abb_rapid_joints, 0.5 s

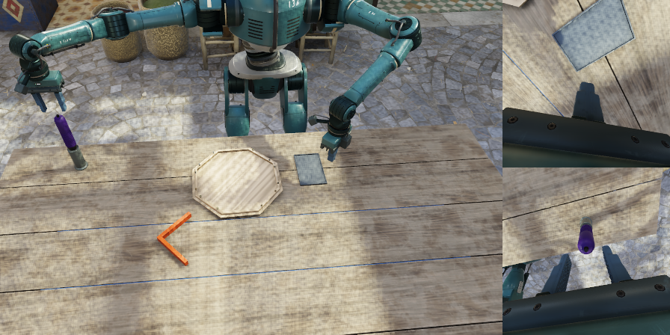R joints 85 79 -66 44 -105 103 -37, 349 -723 277, 0 -1 -100, -1 -100 1, 50. L joints 99 31 -122 91 -82 63 -78, 490 160 114, 0 0 -100, -72 69 0, 0. Torso joints 408. Base. Camera 1358 -194 1064, -66 6 -75, 9 100 0
T_ROB_R: MoveAbsJ [85.2,79.2,-66.1,44.2,-104.9,102.6,-36.6], vmax, fine, tool0;
T_ROB_R: g_MoveTo 50.2;
T_ROB_L: MoveAbsJ [99.2,30.5,-122.3,91.0,-81.6,62.6,-78.1], vmax, fine, tool0;
T_ROB_L: g_MoveTo 0.0;
Set_torso [407.7];
Set_base [0.0,0.0,0.0];

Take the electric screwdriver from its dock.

T_ROB_R: MoveAbsJ [71.4,81.1,-69.1,46.3,-94.0,89.9,-35.0], vmax, fine, tool0;
T_ROB_L: MoveAbsJ [99.2,30.5,-122.3,90.9,-81.5,62.6,-78.2], vmax, fine, tool0;
